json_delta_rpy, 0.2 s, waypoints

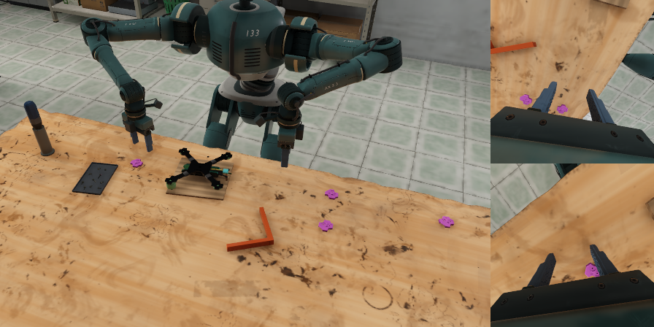R 383 -260 32, -1 0 -100, 32 95 0, 66. L 402 268 132, 0 0 -100, -99 -16 0, 57. Base. Camera 1361 481 905, -73 -26 -63, -34 94 0

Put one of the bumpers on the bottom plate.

{"right": {"position": {"x": -0.1, "y": 0.1, "z": 0.6}}, "left": {"position": {"x": 0.0, "y": 0.2, "z": -0.1}}}
